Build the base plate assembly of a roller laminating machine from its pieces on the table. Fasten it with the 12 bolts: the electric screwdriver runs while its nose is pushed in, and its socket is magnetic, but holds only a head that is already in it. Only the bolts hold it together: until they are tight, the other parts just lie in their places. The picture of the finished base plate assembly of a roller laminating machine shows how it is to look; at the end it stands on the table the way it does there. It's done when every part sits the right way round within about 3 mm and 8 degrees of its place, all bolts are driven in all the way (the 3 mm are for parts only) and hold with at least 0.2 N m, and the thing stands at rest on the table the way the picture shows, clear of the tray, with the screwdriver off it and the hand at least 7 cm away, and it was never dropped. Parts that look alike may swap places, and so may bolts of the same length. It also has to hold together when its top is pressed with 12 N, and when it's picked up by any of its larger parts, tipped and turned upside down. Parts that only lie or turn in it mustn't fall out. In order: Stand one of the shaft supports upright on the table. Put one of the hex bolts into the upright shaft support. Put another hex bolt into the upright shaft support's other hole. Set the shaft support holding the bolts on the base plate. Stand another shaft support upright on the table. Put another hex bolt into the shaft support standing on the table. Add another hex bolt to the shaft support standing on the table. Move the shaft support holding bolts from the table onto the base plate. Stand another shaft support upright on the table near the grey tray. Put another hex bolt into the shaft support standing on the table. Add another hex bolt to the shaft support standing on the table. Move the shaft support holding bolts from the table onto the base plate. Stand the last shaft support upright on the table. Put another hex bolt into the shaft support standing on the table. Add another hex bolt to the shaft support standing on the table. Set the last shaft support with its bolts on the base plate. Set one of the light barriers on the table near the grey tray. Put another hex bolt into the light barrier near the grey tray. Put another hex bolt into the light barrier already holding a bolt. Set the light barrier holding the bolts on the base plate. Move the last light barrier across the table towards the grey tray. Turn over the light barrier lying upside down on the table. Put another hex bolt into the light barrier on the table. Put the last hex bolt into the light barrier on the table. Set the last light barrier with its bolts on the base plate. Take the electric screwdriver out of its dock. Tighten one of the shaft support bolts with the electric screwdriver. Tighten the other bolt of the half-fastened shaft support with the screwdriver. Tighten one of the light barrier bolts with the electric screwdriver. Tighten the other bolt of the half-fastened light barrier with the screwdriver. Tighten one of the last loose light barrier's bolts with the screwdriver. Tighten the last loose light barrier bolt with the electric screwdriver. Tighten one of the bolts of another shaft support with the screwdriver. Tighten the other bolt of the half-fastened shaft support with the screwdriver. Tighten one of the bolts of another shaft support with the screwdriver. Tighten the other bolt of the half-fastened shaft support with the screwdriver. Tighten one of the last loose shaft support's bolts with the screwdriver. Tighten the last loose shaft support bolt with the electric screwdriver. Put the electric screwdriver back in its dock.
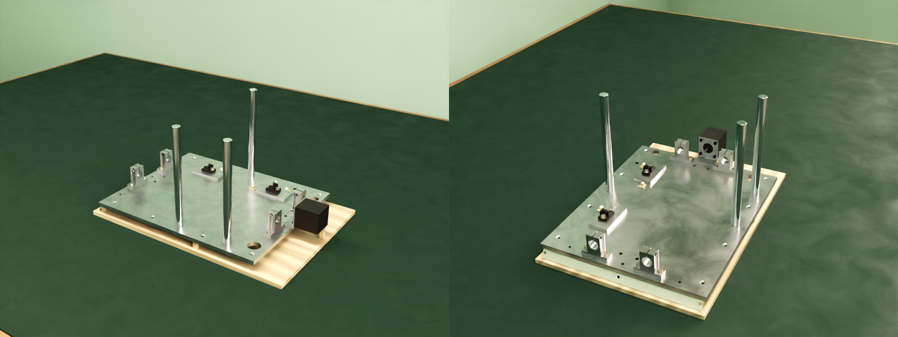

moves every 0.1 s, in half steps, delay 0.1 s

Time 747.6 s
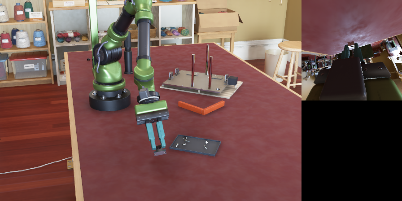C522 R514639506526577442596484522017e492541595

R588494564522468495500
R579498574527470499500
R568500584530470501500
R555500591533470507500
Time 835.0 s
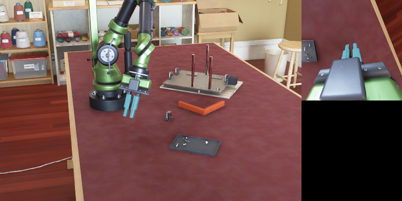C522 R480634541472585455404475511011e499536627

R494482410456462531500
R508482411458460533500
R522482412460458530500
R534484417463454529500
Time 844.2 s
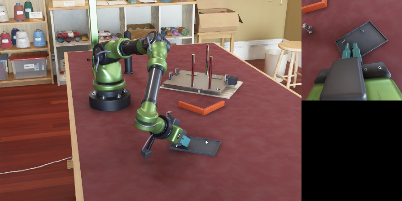C522 R528653536554562558572502431011e506581571

hold
hold
R500502500500500500497
hold
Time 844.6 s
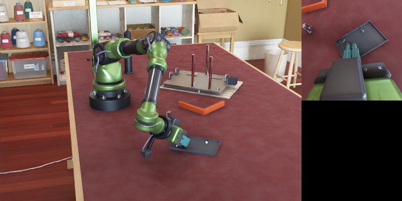C522 R528653536554561558572502431006e506581571

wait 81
R499500502
R500498500
R502494501
R503484503500498503500
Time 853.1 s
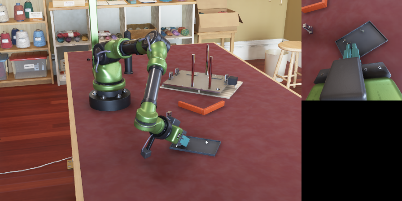C522 R528652536554562558572502431006e506581571

R502474507
R503464518505494507500
R505456532510488513500
R509448549514482521500
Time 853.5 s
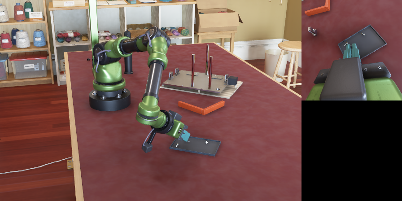C522 R529646539549562561574507433006e506575574

R514442565517476530500e515462535
R514442578519472534500
R513446585518470535500
R512452590515470538500
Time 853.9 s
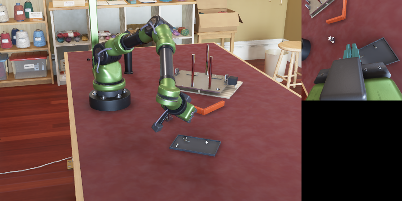C522 R531634553523562575580531449006e509567582

R511458594512468539500e504458542
R510460596507468536500
R510462598502470535500
R507468599496472533500
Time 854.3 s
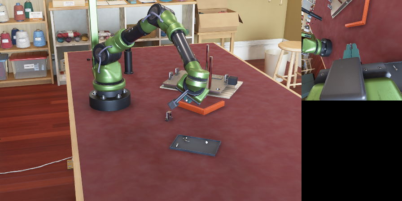C522 R534624576485559580576558472006e512558593

R501474597490472531500
R498482594480474528500
R495490594471478523500
R487502582460484517500e492458615
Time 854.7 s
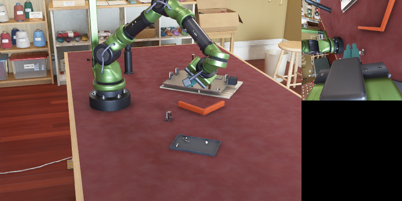C522 R534620594461562568569569477006e514550614

R480512566450490511500
R473526543442496502500
R470538522438500496500
R469548500437500492500
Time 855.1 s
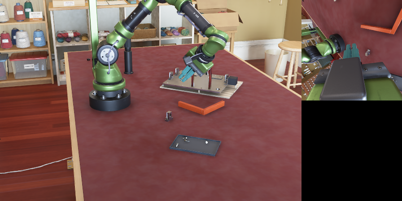C522 R528625606454582534567557452006e507542637

R471554482435500488500e462490588
R475562467436496484500
R483566458437490485500
R491566457443486487500
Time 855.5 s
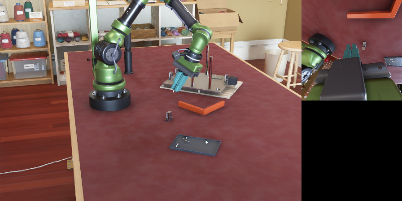C522 R522638600463592491573523435006e501542655

R498562462452484489500
R500552472465486492500
R504538483478488495500
R504524493488494498500e513532529
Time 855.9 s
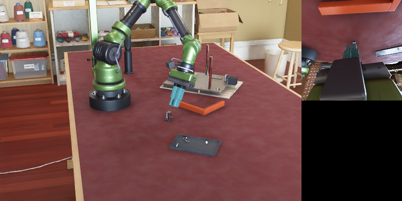C522 R522648594470589465580502439006e504551666

R503512497496498499500
R501506498e505512509
hold
hold
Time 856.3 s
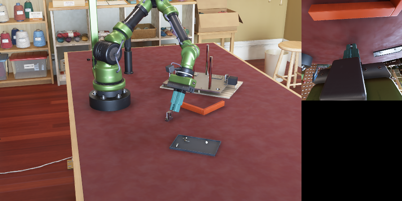C522 R522651594472588461581500441006e506555669

hold
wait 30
R497500497
R494502495
R494504492
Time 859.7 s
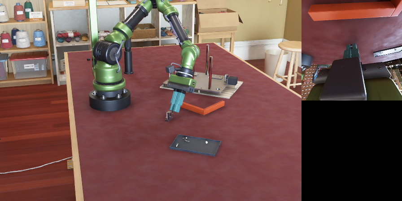C522 R522651593472588461581500441006e506554669

R495506493500502500500
R495506493
R497506495
R497506497
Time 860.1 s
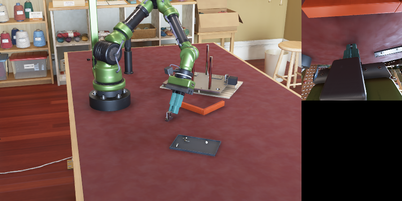C522 R521652592471588461580500440006e507555668

R500506500
R502504501
hold
hold
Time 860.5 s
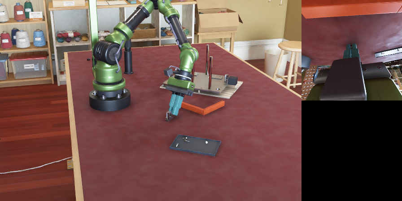C522 R521653592471588461580500440006e507555668

R498500499
R498502499
R500502497
R501502498
hold
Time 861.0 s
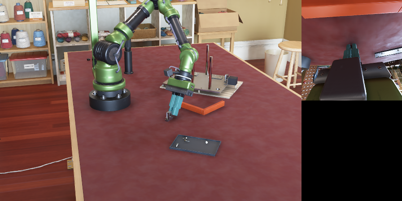C522 R521653591471588461580500440006e508556668

R502500501
R502500501
R500502500
hold
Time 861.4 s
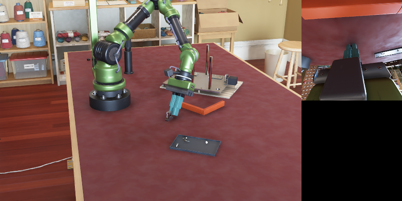C522 R521654592471588461580500440006e508556668

hold
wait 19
R500504500
R500504500500500500506
hold
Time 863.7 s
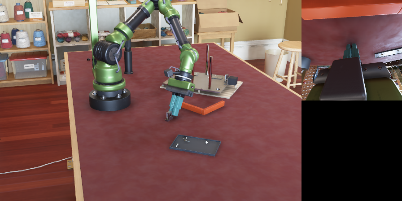C522 R521654592471588461580500440006e508556668

hold
hold
hold
hold
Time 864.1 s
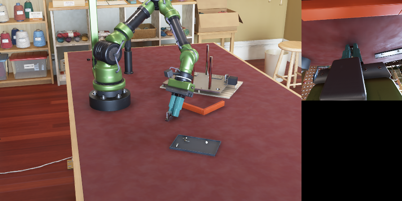C522 R521654592471588461580500440012e508556668

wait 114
R500498500
R499490502
R500482503
R503478505501500498514
R506474508505500497500
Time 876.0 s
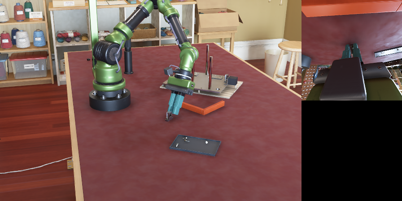C522 R521651592472588462580500440012e506554668

R505474509512500492500
R506478508520500485500
R507484511530500478500
R508490509538500472500
